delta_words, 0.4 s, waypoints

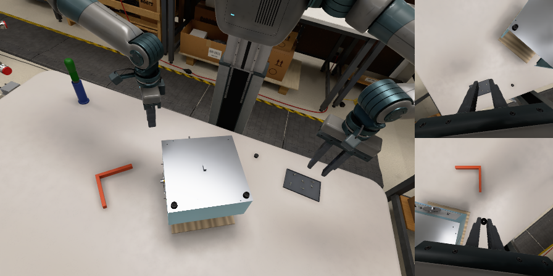R -114 586 529, -1 100 1, -30 -1 95, 17. L 394 527 350, -1 100 0, -84 -1 55, 32. Base. Camera 805, 10 77 63, 99 -13 0

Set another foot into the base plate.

R right 55 up 40 near 68 tipnear 1 ccw 3 close 17 L right 1 B500500500
